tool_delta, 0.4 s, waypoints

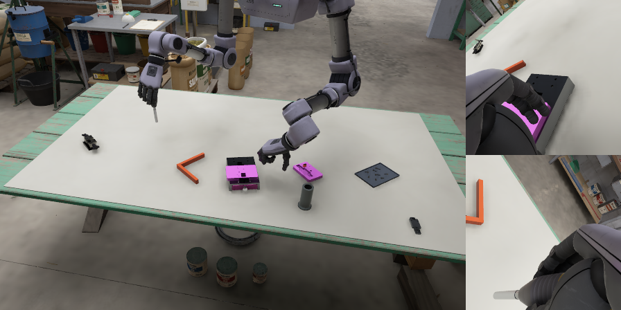R -308 596 1217, -26 95 15, -4 15 -99, 23, tips 15 27 124, 22 66 126, 5 64 125, -12 57 122, -31 59 109. L 162 731 982, 5 100 7, 82 0 -57, 62, tips 15 -8 125, 24 -85 125, 5 -86 126, -11 -40 66, -27 -38 59. Base. Camera 827, 1 58 82, 100 -1 0

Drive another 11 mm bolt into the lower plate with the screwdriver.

R500500499500500500485t505539483i498472489m499488494r500500500l500500500 L501500500500500500501t500500500i500500501m500500500r500499499l500500500 B512484629
